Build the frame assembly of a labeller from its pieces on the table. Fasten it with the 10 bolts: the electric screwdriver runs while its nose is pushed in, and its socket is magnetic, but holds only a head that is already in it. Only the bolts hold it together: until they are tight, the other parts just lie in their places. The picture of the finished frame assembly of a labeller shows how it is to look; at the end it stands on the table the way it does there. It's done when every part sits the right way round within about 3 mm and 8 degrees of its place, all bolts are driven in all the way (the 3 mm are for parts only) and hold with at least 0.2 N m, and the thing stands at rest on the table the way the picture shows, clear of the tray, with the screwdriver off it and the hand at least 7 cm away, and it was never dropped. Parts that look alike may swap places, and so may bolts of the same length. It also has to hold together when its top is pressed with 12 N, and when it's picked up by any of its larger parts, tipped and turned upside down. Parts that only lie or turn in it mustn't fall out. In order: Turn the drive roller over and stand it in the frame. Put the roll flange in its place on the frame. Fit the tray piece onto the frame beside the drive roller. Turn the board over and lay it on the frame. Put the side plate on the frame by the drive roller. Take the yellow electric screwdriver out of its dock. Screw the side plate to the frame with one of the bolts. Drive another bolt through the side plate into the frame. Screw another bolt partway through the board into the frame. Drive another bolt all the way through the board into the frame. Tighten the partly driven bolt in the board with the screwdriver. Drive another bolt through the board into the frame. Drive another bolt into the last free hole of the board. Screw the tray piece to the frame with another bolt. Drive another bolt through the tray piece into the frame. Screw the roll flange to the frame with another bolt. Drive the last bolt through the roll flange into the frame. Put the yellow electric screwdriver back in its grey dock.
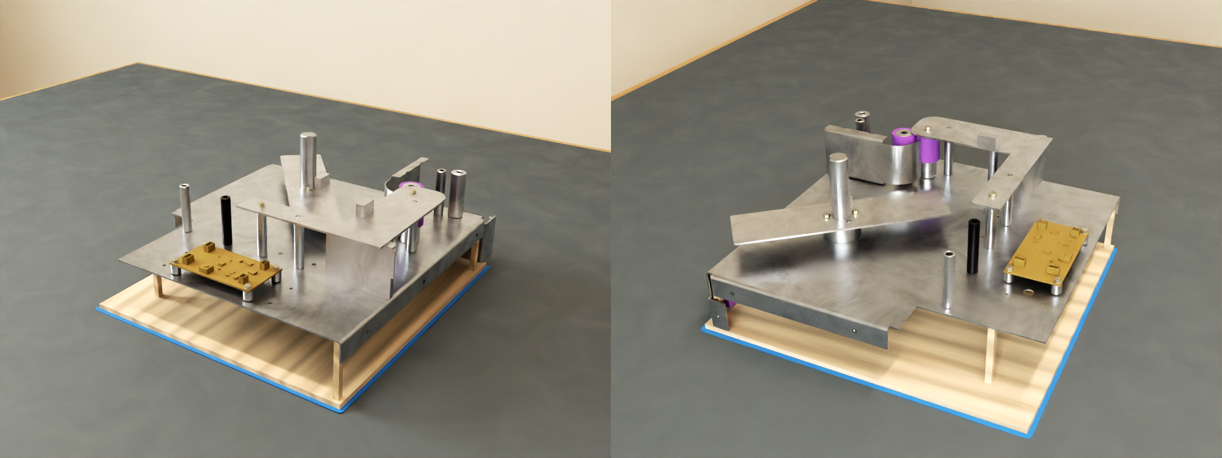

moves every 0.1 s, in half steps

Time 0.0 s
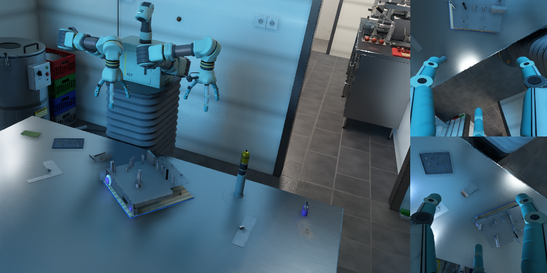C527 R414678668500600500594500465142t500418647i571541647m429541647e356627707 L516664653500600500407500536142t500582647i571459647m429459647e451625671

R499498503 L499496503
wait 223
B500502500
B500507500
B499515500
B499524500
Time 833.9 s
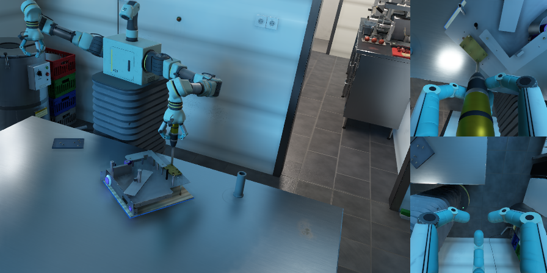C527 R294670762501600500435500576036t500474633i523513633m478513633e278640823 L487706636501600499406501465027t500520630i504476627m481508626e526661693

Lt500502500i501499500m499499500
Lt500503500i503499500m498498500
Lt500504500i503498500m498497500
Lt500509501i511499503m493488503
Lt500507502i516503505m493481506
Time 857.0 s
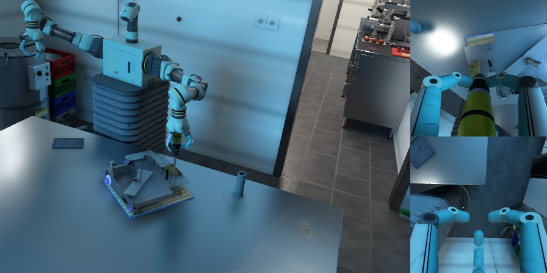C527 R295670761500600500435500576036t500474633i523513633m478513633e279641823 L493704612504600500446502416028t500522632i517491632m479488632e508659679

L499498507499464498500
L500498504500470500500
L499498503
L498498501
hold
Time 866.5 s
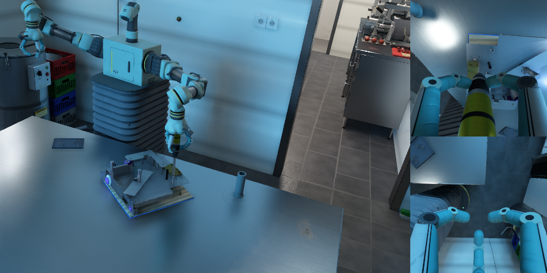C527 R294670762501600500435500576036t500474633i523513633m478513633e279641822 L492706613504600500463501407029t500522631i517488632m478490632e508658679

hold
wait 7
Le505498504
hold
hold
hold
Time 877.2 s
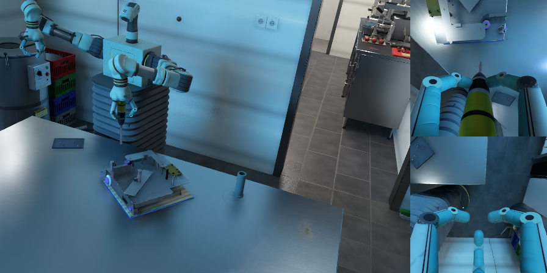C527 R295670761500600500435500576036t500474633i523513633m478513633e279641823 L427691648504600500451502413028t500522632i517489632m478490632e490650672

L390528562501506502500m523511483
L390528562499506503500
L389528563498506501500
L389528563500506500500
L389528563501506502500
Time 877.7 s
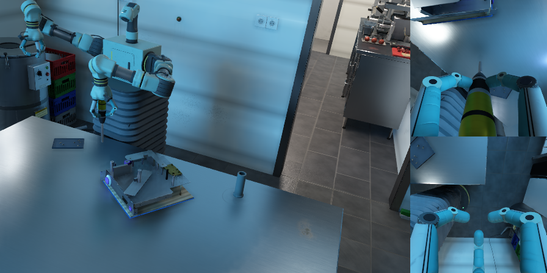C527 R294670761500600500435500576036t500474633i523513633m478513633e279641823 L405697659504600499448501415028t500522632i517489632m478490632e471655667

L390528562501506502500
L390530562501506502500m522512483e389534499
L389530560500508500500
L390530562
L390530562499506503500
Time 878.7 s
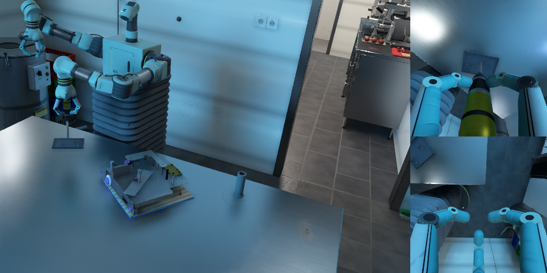C527 R294670762501600500435500576036t500474633i523513633m478513633e279641823 L355712686503600499440501420028t500522632i517489632m478490632e424665674

L419520547
L443514534
L469506518500502500500
hold
L499496503
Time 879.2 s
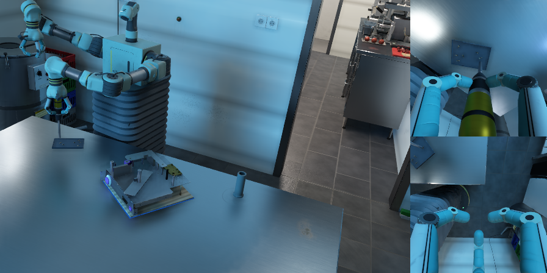C527 R294670762501600500435500576036t500474633i523513633m478513633e279641823 L345715691503600499438501421028t500522632i517489632m478490632e412667680

hold
L504496503499500503500
hold
hold
hold
hold
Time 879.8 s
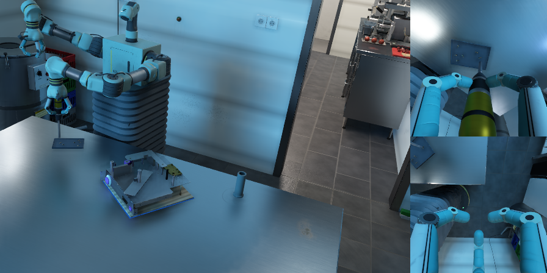C527 R294670761501600500435500576036t500474633i523513633m478513633e279641823 L345715692502600499438500421028t500522632i517489632m478490632e412667680

L503494501
hold
Li478511482
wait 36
Lt500484489
hold
hold
L504498500i479512482
L505502497
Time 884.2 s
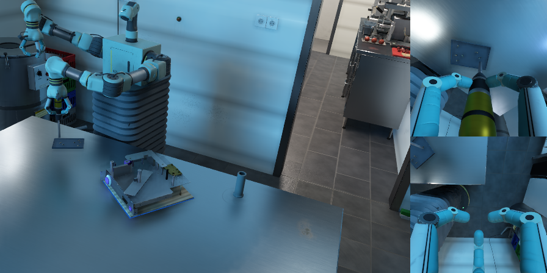C527 R294670762501600500435500576036t500474633i523513633m478513633e279641823 L345715691502600499438500421028t500522632i517489632m478490632e412667680

L507506496502500499500
L508506494
L508506494
L508504494
L507504496
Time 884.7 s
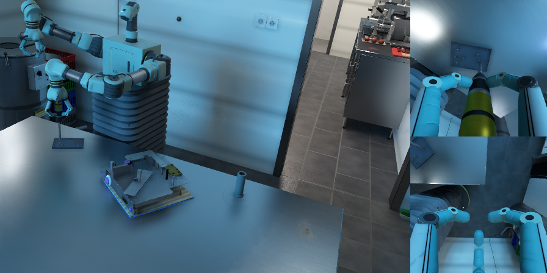C527 R294670761501600500435500576036t500474633i523513633m478513633e279641823 L346717690503600500438501421028t500522632i517489632m478490632e413668680

L507506496
L507506496
L507506496
L505504497
L504504498m522512483
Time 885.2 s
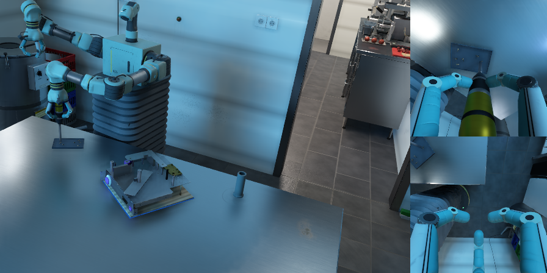C527 R294670761501600500435500576036t500474633i523513633m478513633e279641823 L347720689503600500438502421028t500522632i517489632m478490632e414670679

L504502500
L504502500
L503502501
L503502501
L503500501
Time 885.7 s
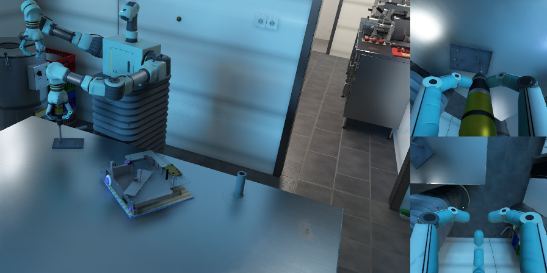C527 R294670761501600500435500576036t500474633i523513633m478513633e279641823 L347721689503600499438502421028t500522632i517489632m478490632e414671679

L503500501
L503502501
L503496501
hold
hold
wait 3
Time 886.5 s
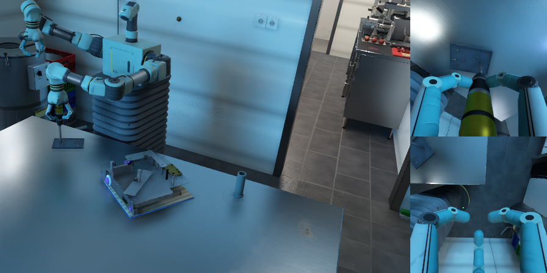C527 R294670762501600500435500576036t500474633i523513633m478513633e279641823 L347721689503600499438502421028t500522632i517489632m478490632e414671679

hold
hold
hold
hold
hold
hold
Li479511482
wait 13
L503498501500502500500
L504498500500524500500
L505498497500552500500
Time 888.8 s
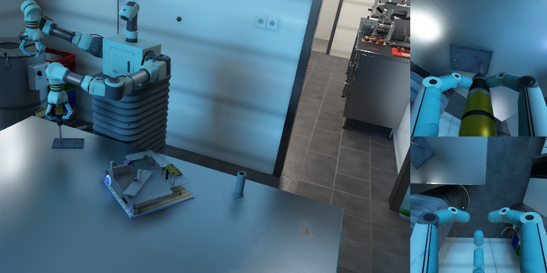C527 R294670762501600500435500576036t500474633i523513633m478513633e279641823 L347721689503600499438502422028t500522632i517489632m478490632e414670679

L506498495500576500500
L503498494500584500500
L502498499500566500500
L497498508500538500500
L491498521
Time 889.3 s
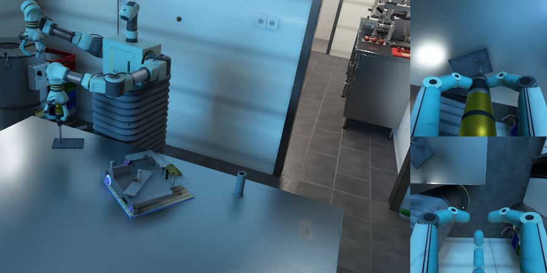C527 R294670762501600500435500576036t500474633i523513633m478513633e279641823 L347721688503600498408502462028t500522632i517489632m478490632e415666679

L483498532
L479498538
L477498539
L482498534
L487498527501502502500
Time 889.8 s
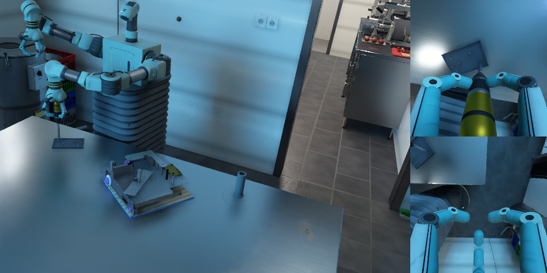C527 R294670762501600500435500576036t500474633i523513633m478513633e279641823 L343721694503600498407502463028t500522632i517489632m478490632e410666682

L493498517501520502500
L497498511501544502500e492502506
L498498505500562500500
L499498503500572500500
L501498502500574500500
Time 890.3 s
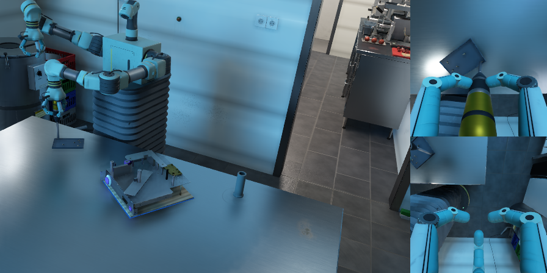C527 R294669761501600500435500576036t500474633i523513633m478513633e278640823 L341721697502600497401502487028t500522632i517489632m478490632e408665683

L503498501500574500500
L500498500500566500500
L495498503500556500500
L491498505502544499500i479512482
L488498507500536500500
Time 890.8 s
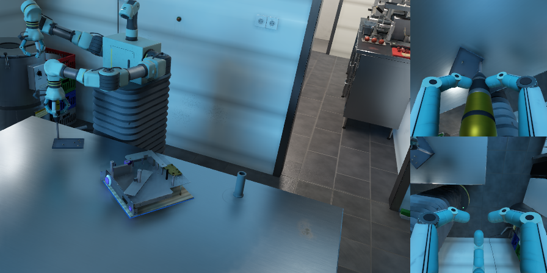C527 R294670761501600500435500576036t500474633i523513633m478513633e278640823 L339721697501600496407502538028t500522632i517489632m478490632e408662683

L490498507501524502500
L490498507501514502500
hold
Lt500485489
L500496504
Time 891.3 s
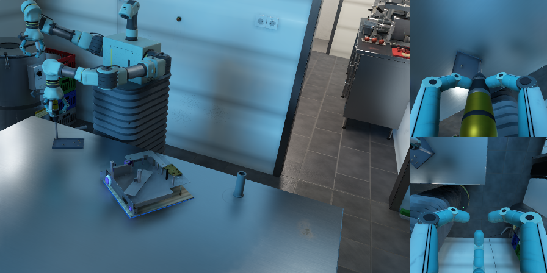C527 R294670761501600500435500576036t500474633i523513633m478513633e278640823 L337721698501600496412503548028t500521632i517488632m478490632e406661685

L502494504
L507486501502496504500
L514478497503494505500
L537474492506490515500e551516464
L561478484508486528500
L585492480510488545500
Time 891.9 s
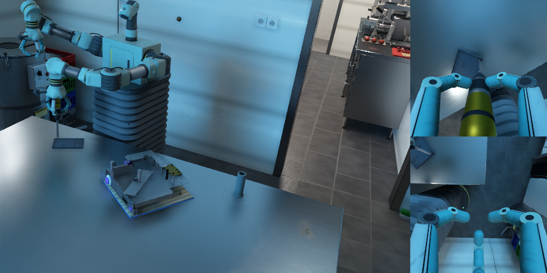C527 R294670762501600500435500576036t500474633i523513633m478513633e278640823 L341719697495600498410496544028t500521632i517489632m478490632e413662680

L597504478511492560500
L602522483512496570500
L600534488512498575500
L595546491512498575500
L588554492512498575500
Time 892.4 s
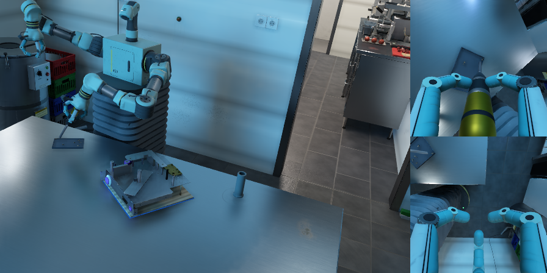C527 R295670761501600500435500576036t500474633i523513633m478513633e278640823 L358722694453588504419455539028t500521632i517489632m478490632e456688670

L582562493511498573500
L575566492510500571500
L560556493508500559500
L540542495505498545500
L521522498502498526500
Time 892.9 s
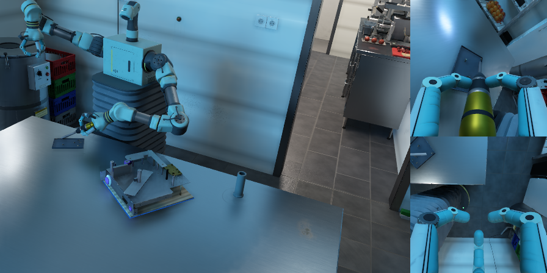C527 R295670762501600500435500576036t500474633i523513633m478513633e278641823 L373735692416553510453418533028t500521632i516488632m477490632e493711687

L509510500m523512483
L503502501500500504500
hold
hold
hold
hold
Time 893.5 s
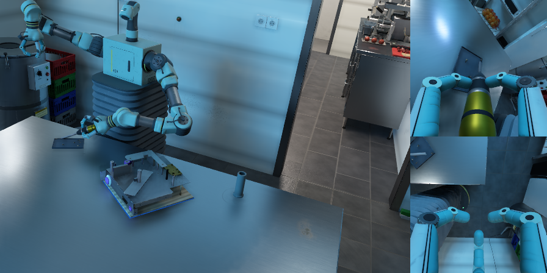C527 R294670761501600500435500576036t500474633i523513633m478513633e278641823 L374737692413548509457415532028t500521632i517488632m478490632e496712690

hold
hold
hold
hold
hold
hold
hold
hold
hold
hold
hold
hold
Li480513482
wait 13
Lm523511483
hold
hold
hold
hold
hold
hold
hold
hold
hold
hold
L501498502
L496500502
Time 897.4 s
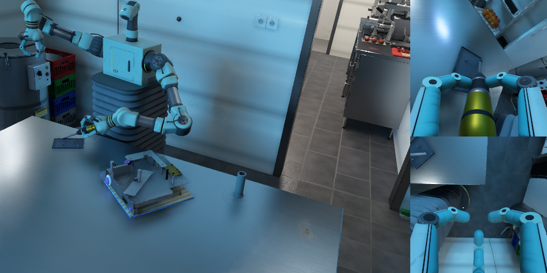C527 R294670761501600500435500576036t500474633i523513633m478513633e278641823 L374737692413548510457415532028t500521632i517489632m478490632e496712690

L495504503
L493506504
L494506505
L494506505
L494504505
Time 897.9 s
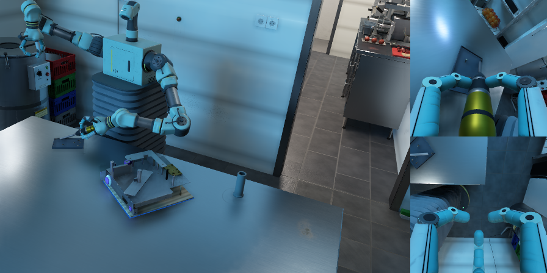C527 R294670761501600500435500576036t500474633i523513633m478513633e278641823 L372738692413548510457415532028t500521632i517489632m478490632e494714690

L494502505
L494500505
L494498505
L496498505
L496496505
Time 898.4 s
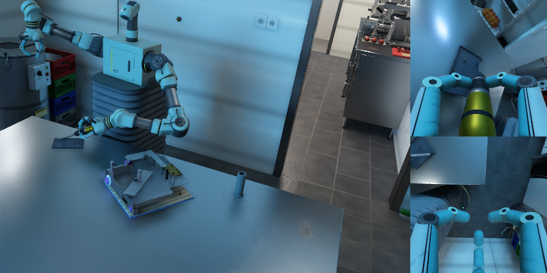C527 R294670761501600500435500576036t500474633i523513633m478513633e278641823 L370739693412547510458415532028t500521632i517489632m478490632e492715690

hold
Li479513482
L502496504
hold
hold
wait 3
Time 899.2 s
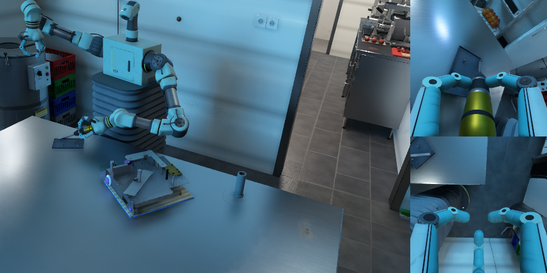C527 R294670761501600500435500576036t500474633i523513633m478513633e278641823 L370739693412547509458415532028t500521632i517489632m478490632e492716691

hold
L501496502
L498496501
hold
L496498500
L496498500
hold
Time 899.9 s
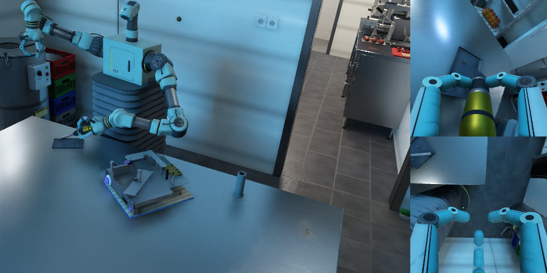C527 R294670761501600500435500576036t500474633i523513633m478513633e278641823 L369739693412547509458415532028t500521632i517489632m478490632e491716690

L496496502
L496496502
L496496502
L496498502
L496498502
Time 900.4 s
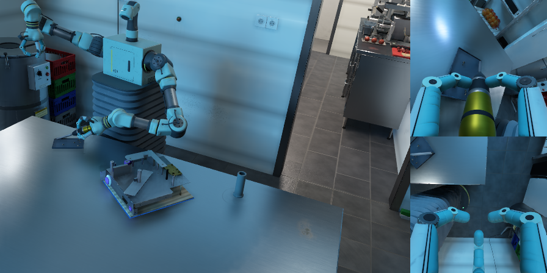C527 R294670761501600500435500576036t500474633i523513633m478513633e278641823 L368739693412547509458415532028t500521632i517489632m478490632e490716690

L503496501500500500500
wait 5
Li479512482
hold
Lm523512483
hold
L501498502500502500500
L499498503
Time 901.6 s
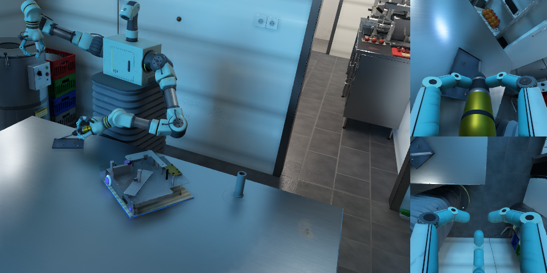C527 R294670761501600500435500576036t500474633i523513633m478513633e278641823 L368739693412547509458415532028t500521632i517489632m478490632e490716690

L499498503496504500500
L497498504483510502500
L498498505470518502500
L500498504462522504500
L500498504457524504500
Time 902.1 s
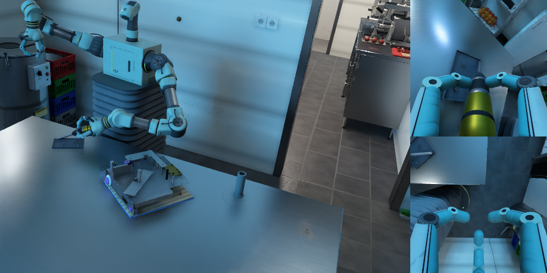C527 R295670761500600500435500576036t500474633i523513633m478513633e278641823 L368739693412547510461419544028t500521632i517489632m478490632e490714689

L500498504457524504500
L500498504457524504500
L502496504458524506500
L502496504458524506500
L502496504457524504500
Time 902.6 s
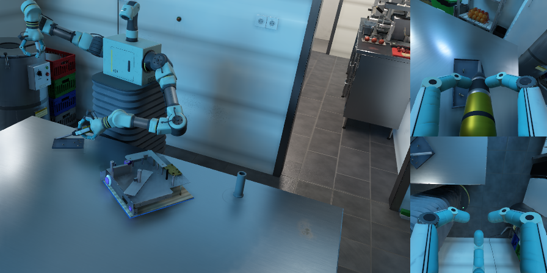C527 R294670761501600500435500576036t500474633i523513633m478513633e278641823 L368739693412546510476438575028t500521632i517488632m478490632e490711686

L502496504457524504500
L502496504457524504500
L502496504458524506500
L502496504460524505500
L502498504459524503500
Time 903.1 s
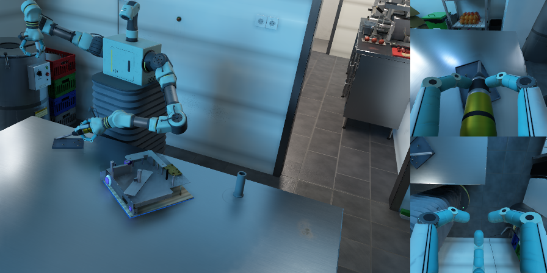C527 R294670761501600500435500576036t500474633i523513633m478513633e278641823 L368739694411545510492464593028t500521632i517488632m478490632e490707684

L503498505459524503500
L501498506457524504500
L501498506457524504500e492472481
L501498506457524504500i480513483
L503498505459524503500
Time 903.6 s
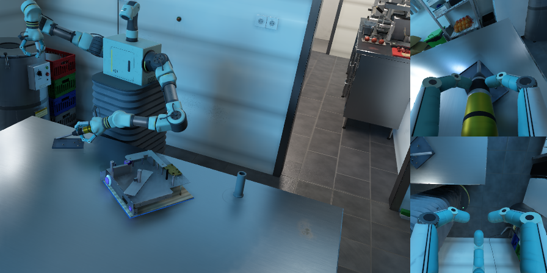C527 R294670761501600500435500576036t500474633i523513633m478513633e278641823 L368739694411545510509495599028t500521632i516488632m477490632e489703681

L503498505460524505500
L502498504459524503500
L502498504463522503500m524511482
L504498503476516501500i480513484
L508498503
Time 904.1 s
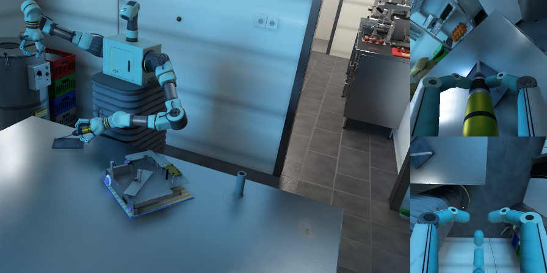C527 R294670761501600500435500576036t500474633i523513633m478513633e278641823 L368739694411544511523522595028t500521632i516488631m477490632e489699679

L513498502t500485488
L513496502
L514494502
L514490502
L514486502504498498500
